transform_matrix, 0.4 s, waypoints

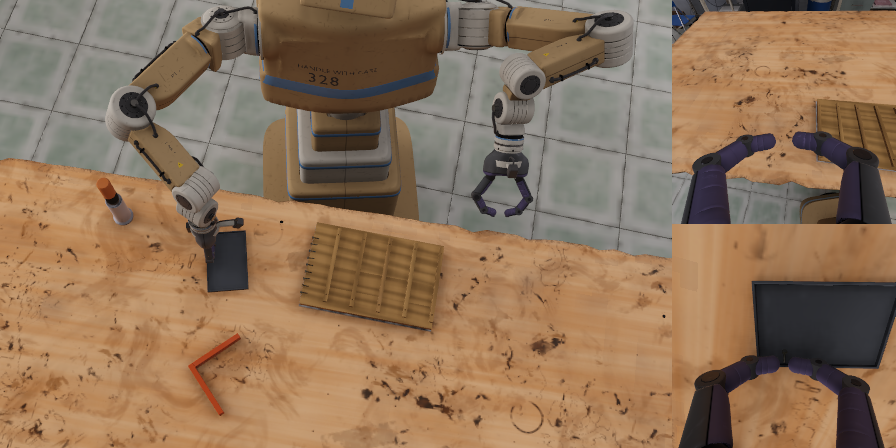R 413 -343 14, -1 0 -100, 100 1 -1, 8, tips 0 -13 130, 0 12 131. L 458 297 233, 74 -6 -67, -9 -100 0, 17, tips 0 17 130, 0 -16 130. Base. Camera 1052 -116 1742, -37 4 -93, 5 100 2
right matrix: -0.010 1.000 -0.012 0.413 1.000 0.010 0.002 -0.343 0.002 -0.012 -1.000 0.014; gripper: 0.008; thumb: 0.000 -0.013 0.130; index: 0.000 0.012 0.131
left matrix: 0.665 -0.088 0.742 0.458 -0.062 -0.996 -0.064 0.297 0.745 -0.003 -0.668 0.233; gripper: 0.017; thumb: 0.000 0.017 0.130; index: 0.000 -0.016 0.130
base: 0.000 0.000 0.000

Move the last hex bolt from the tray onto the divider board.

right matrix: -0.003 1.000 -0.012 0.414 1.000 0.003 0.002 -0.343 0.002 -0.012 -1.000 -0.001; index: 0.000 0.013 0.130
